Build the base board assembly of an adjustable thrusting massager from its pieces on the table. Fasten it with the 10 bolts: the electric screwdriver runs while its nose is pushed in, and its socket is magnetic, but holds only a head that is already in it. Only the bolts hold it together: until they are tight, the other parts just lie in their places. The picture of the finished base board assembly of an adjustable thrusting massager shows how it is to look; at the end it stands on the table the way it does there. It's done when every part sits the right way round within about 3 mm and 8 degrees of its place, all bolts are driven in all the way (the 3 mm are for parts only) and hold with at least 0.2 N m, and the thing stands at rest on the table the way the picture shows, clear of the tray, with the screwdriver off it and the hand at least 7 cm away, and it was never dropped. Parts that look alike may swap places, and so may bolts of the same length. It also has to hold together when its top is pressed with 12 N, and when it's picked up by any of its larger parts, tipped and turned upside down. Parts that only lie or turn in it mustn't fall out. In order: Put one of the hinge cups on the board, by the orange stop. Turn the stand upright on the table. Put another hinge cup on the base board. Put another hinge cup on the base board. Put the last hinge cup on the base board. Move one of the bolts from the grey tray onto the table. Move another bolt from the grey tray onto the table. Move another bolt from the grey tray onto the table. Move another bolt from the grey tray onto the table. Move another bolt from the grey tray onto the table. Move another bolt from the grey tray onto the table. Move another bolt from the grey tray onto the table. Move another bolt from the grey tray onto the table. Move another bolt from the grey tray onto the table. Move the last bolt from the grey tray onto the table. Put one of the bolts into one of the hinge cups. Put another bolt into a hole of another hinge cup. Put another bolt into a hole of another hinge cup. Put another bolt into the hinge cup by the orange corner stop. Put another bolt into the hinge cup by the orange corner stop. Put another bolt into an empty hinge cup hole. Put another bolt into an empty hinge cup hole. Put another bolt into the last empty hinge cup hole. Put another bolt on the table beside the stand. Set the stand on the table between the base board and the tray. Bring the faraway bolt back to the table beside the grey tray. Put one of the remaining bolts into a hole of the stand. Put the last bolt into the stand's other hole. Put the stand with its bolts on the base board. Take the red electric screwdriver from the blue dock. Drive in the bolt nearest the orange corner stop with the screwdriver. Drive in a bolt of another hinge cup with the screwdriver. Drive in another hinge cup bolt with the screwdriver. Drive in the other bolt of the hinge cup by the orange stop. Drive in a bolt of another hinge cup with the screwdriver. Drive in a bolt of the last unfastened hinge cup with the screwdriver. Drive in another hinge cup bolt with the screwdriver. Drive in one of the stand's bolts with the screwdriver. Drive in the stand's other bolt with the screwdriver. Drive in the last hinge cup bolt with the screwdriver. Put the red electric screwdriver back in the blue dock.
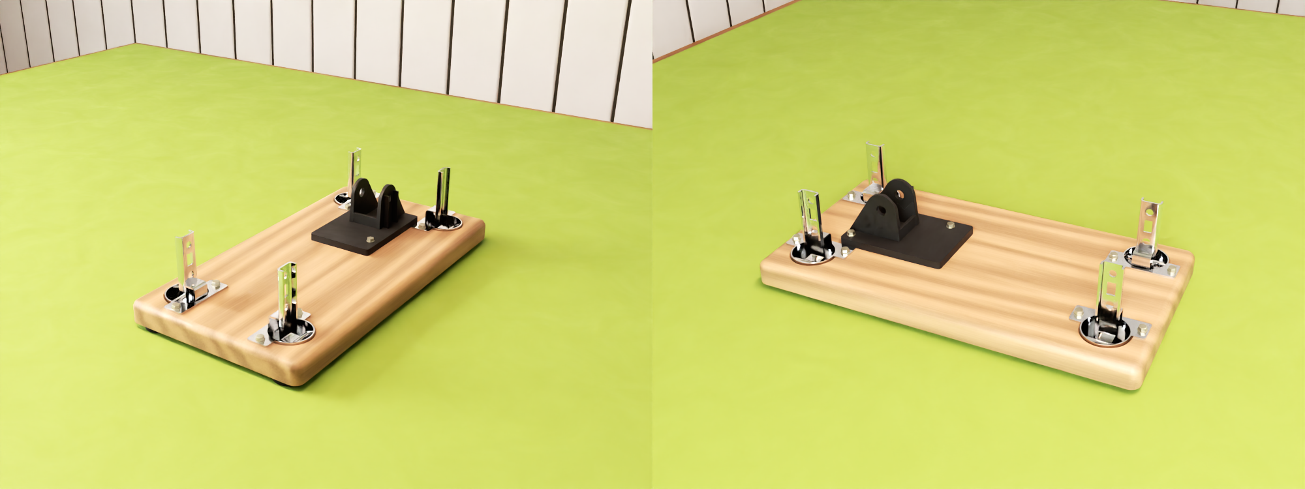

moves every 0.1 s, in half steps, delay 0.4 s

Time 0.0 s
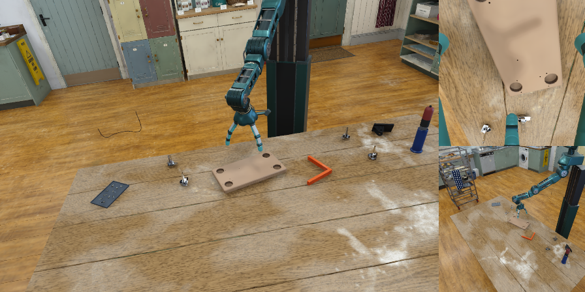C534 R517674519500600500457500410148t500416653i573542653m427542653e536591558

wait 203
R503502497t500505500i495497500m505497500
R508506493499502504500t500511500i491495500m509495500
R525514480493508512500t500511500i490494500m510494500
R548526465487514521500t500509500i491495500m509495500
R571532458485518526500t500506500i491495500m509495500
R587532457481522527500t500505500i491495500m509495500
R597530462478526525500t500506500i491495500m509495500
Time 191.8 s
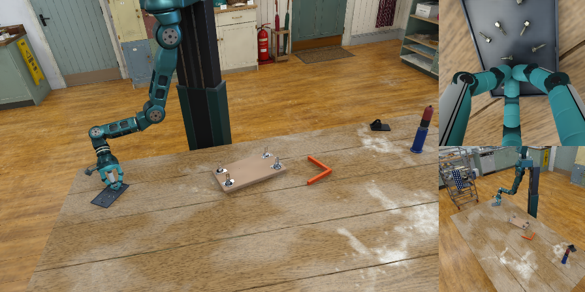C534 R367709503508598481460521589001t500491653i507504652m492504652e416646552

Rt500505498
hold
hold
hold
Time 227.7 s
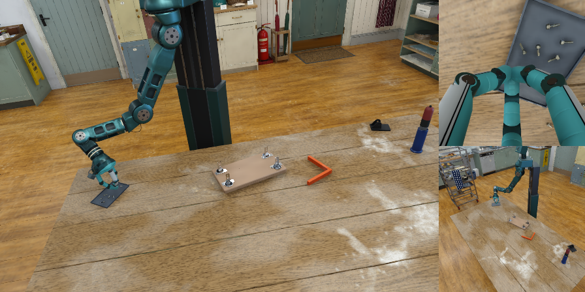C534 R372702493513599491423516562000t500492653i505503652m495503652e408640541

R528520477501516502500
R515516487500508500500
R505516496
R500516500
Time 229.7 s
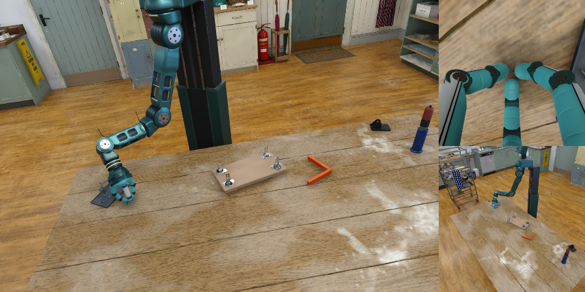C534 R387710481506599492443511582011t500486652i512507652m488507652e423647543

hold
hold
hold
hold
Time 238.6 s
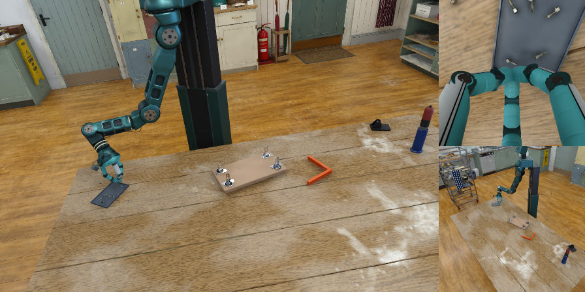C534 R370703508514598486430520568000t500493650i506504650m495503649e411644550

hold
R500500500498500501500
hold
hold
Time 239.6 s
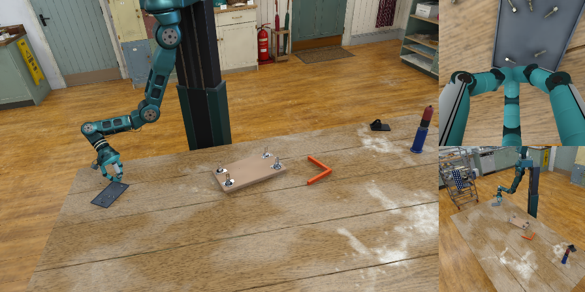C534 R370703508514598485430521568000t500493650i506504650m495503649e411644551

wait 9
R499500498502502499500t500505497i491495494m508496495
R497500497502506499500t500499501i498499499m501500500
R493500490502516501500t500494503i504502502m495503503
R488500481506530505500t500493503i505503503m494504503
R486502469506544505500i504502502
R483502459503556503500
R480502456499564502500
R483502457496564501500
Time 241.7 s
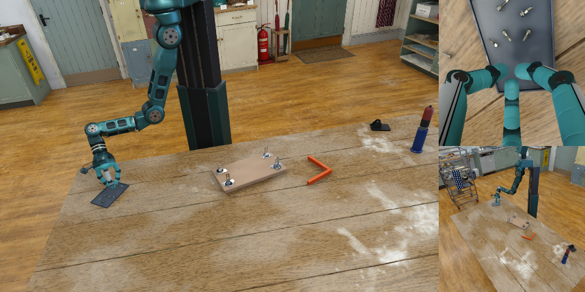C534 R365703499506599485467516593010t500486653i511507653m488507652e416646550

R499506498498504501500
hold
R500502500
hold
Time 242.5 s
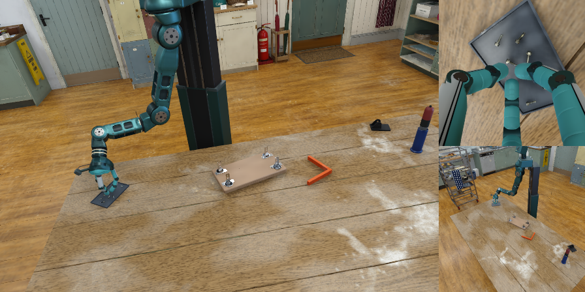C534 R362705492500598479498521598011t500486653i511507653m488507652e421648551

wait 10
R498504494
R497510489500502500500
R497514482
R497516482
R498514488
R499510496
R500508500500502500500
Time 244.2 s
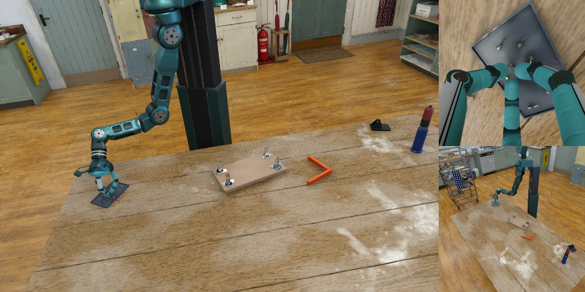C534 R362706490500598479498521598011t500486653i511507653m488507652e420647550

R500506500t500503500i498499500m501499500
Rt500506500i496497500m504498500
hold
Rt500506499i496498500m504498500
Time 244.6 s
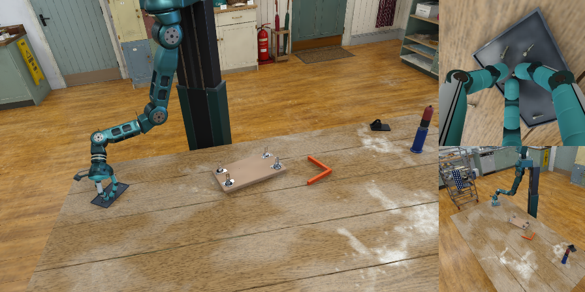C534 R362709488500598479498521598011t500486653i511507653m488507652e419647548

Rt500505499i496497500m504498500
Rm502499500
Rt500504498i495497497m505497497
Rt500504497i494496495m506496495
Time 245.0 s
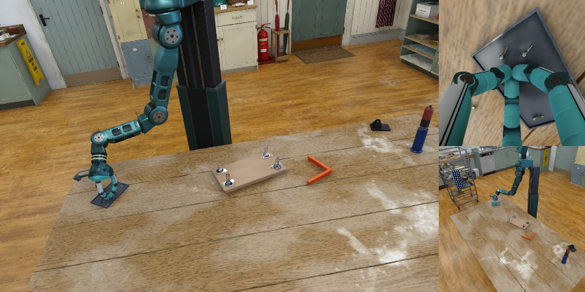C534 R362709488500598479499521598002t500491653i508505653m492505652e419647548

Rt500504497
Rt500505498i494497497m506497497
hold
R501500502
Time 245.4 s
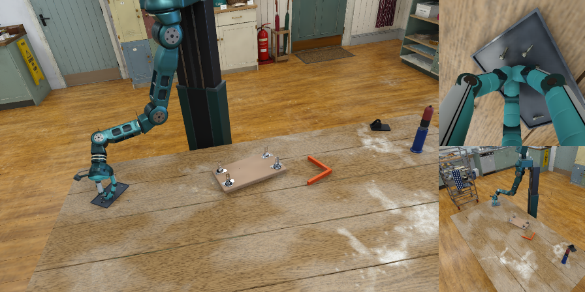C534 R362709488500598479499521598000t500495652i505503652m494504652e419647548

R501498502
R500492500
R501484502t500506497
R502474514i492496495m507496496
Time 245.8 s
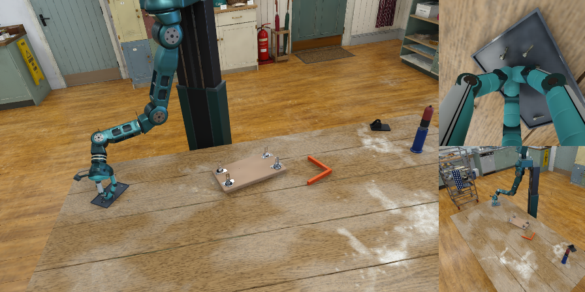C534 R362709488500598479499521598000t500495652i505503652m495503651e419647548

R504466528t500507496i491495495m508495496
R505476524t500508496i490494494m509495495
R503492510t500509495i489494493m510494494
Rt500510495i488493493m511494493
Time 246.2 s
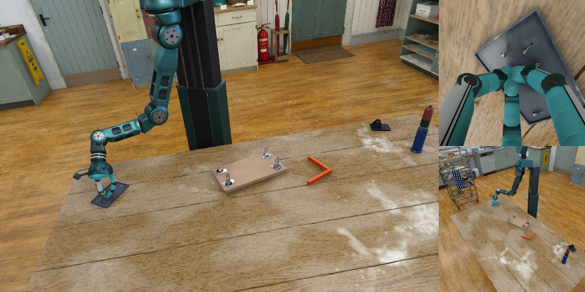C534 R362707489500598479499521598000t500495652i505503652m495503651e419647549

Rt500511494i487493491m512493492
Ri486492490m513492491
Rt500512493i485492490m514492490
Rt500513493m515491490
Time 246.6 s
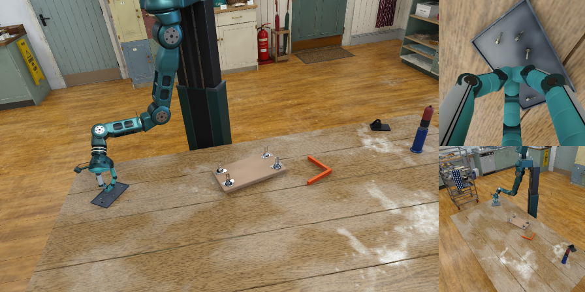C534 R363703493500598479499521598000t500495652i505503652m495503652e422648551

hold
hold
hold
Ri485491489
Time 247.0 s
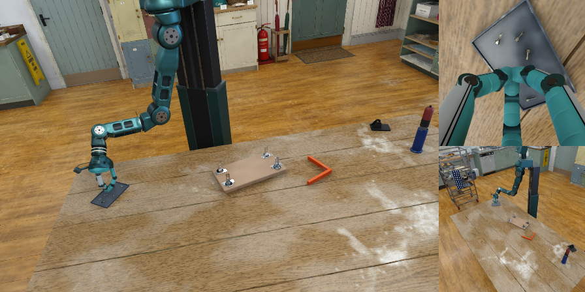C534 R362703492500598479499521598000t500495652i504503652m495503651e421648551

hold
hold
hold
hold
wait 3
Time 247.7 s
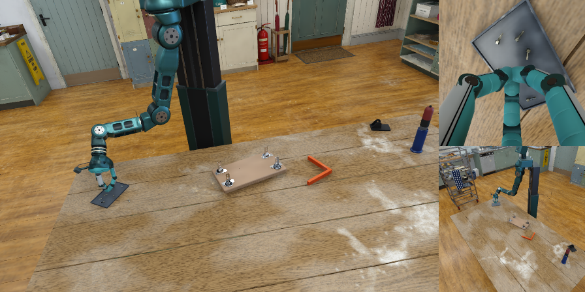C534 R362703492500598479499521598000t500495652i504503652m495503652e421648551

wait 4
R497496503500498500500
R494492508502496499500
R482492524505488503500
R469492543507480504500
R461496556509474503500
R457498559512470505500
R456502561512468505500
R457506563511468503500
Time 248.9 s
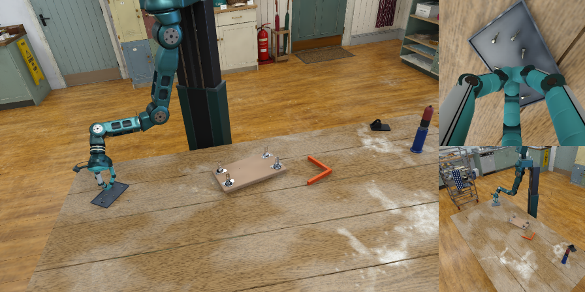C534 R361702495500598481495519598000t500495652i504503652m495503652e420647551

R456508561511468503500
R457510557511470503500
R461510551511474501500
R466512548510476499500
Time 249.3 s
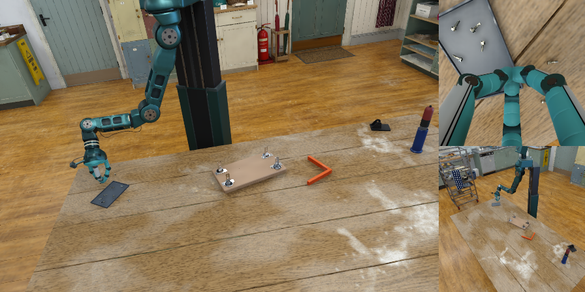C534 R352701508500599488473511596000t500495652i504503652m495503652e410643552

R474514537506482500500
R484518524504488501500
R493518511
R497518503502498501500
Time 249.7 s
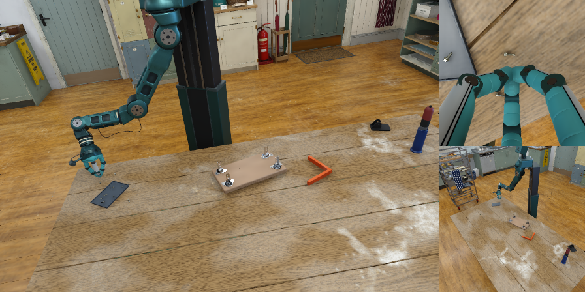C534 R342704521500600496452503588000t500495652i504503652m495503652e398637553

R498514501
R500508500
hold
R500502500
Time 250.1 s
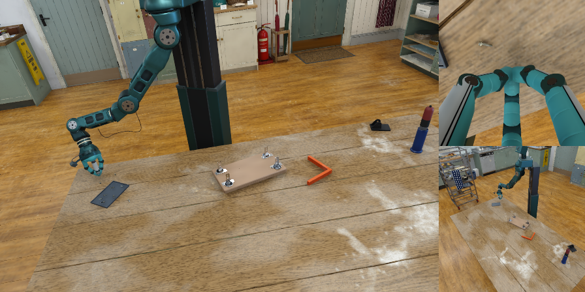C534 R338707527500600500444500583000t500495652i504503652m495503652e391631553

Rt500508494i489494492m510494492
Rt500499498i499499498m501499498
Rt500492500i506504500m494503500
Rt500492501i507504501m493504501
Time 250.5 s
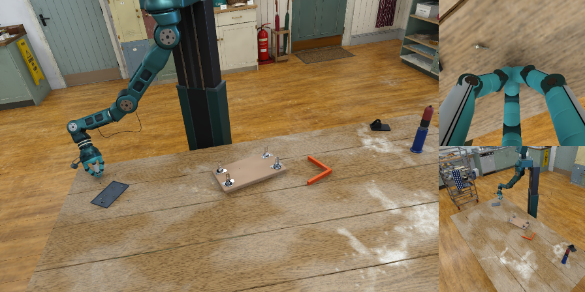C534 R338709527499600500443499582000t500495652i504503652m495503652e390630553

hold
hold
hold
R500498500
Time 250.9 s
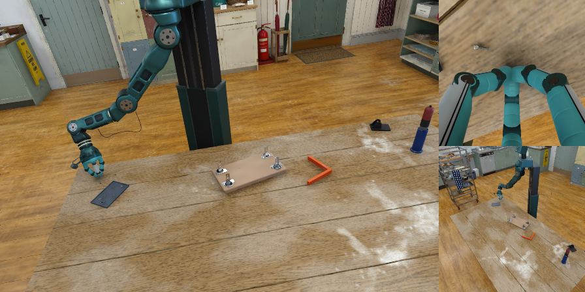C534 R338710527500600500443499582000t500492651i506503651m494504651e390630553

R500494500
R500490500
R498482509
R496474516
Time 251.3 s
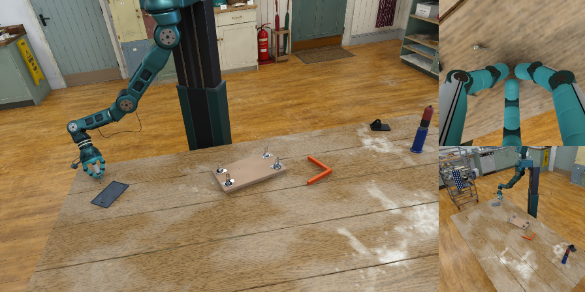C534 R338710527499600500443499582010t500486653i511507652m488507652e390630553

R498480513
hold
hold
hold
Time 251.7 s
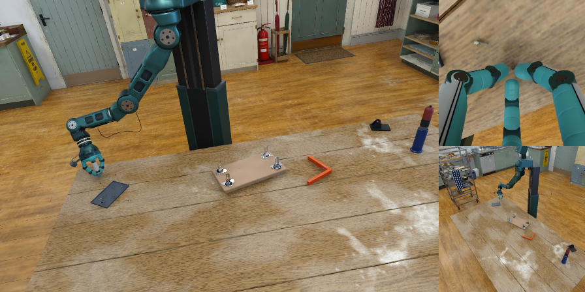C534 R338706528499600500443499582011t500486653i512507652m488507652e391631553

hold
hold
hold
hold
hold
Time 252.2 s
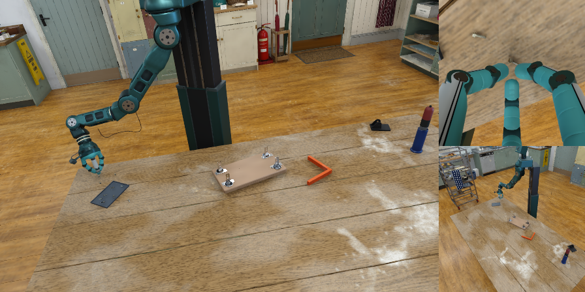C534 R338705529500600500443500582011t500486653i512507652m488507652e391632554

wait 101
R501500498
R505498494
R515496489497498497500
R533492479494494495500
R551488470494490494500
R569486458491488490500
R577490452489486491500
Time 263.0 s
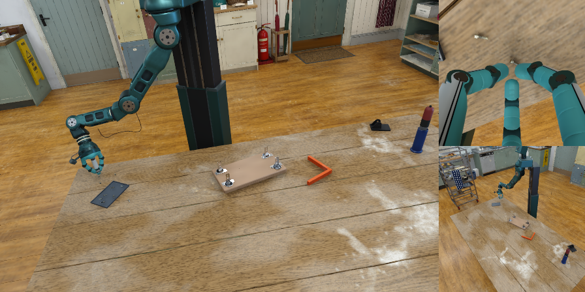C534 R338704528500600500443500582011t500486653i512507652m488507652e392632554

R579496451489486491500
R575504452489488491500
R568512456489488491500
R554516465491490492500
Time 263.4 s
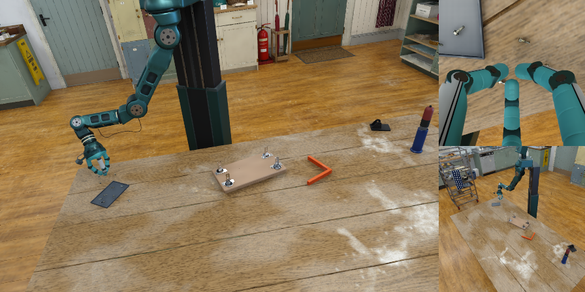C534 R351702520505600494437508577011t500486653i512507652m488507652e399637553

R533512477494494495500
R519510488497498497500
R507508496
hold
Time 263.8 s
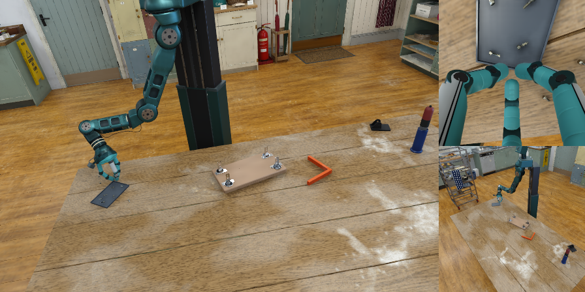C534 R367703510512598487431518570011t500486653i512507652m488507652e409643551

hold
hold
R500500500
hold
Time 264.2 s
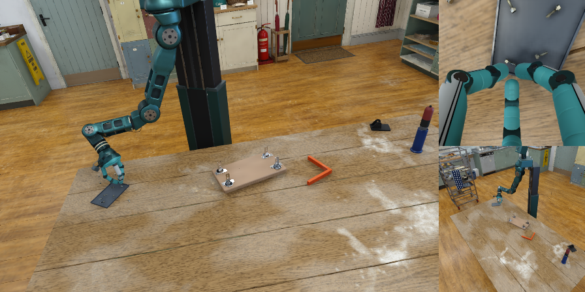C534 R370705508514598486430520569011t500486653i512507652m488507652e411644551

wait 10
R503504495
R507510489
R510512486500498500500
R512514486
R507514489
R503512497
R500508500
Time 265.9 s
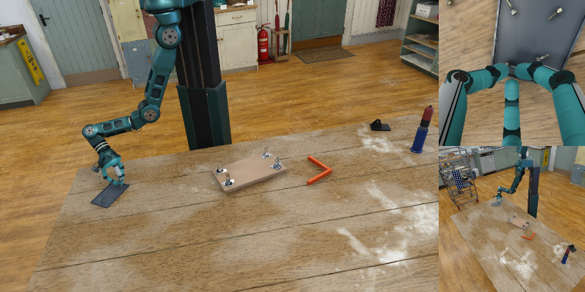C534 R371706507514598486430520569011t500486653i512507652m488507652e411644550

R500506500t500502500i499500500
Rt500506500i496498500m503498501
hold
Rt500506500i497498501m503498501
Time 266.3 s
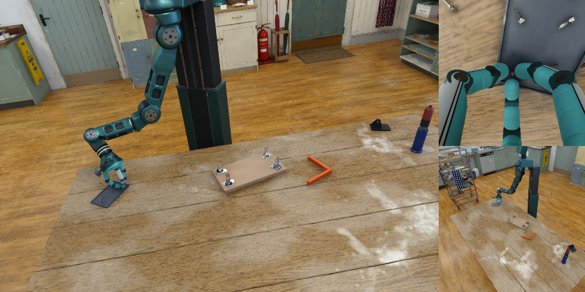C534 R373709505515598486430520568011t500486653i512507652m488507652e412644549

Rt500505499i496498500m504498500
Rt500504499i496498500m504498500
Rt500504498i496498498m504498498
Rt500506497i494496496m506496496
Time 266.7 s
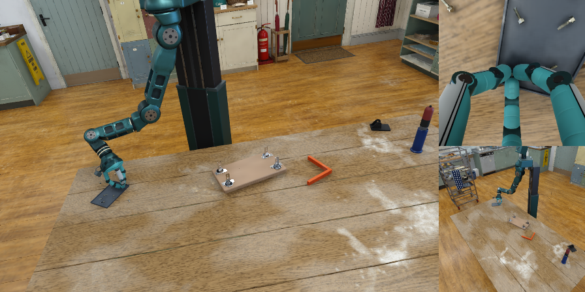C534 R372710505514598486430520568003t500491653i509505652m491505652e412644549

hold
hold
hold
Rt500504498i495497497m506497497
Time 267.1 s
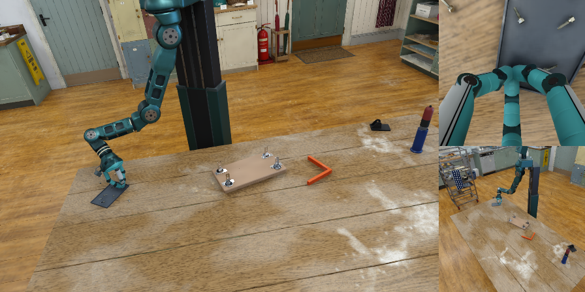C534 R372709505514598486430520568000t500494653i506504653m493504653e412644549

R500500500
R500492500
R500486500
R494476508t500505497i494497496m506496496
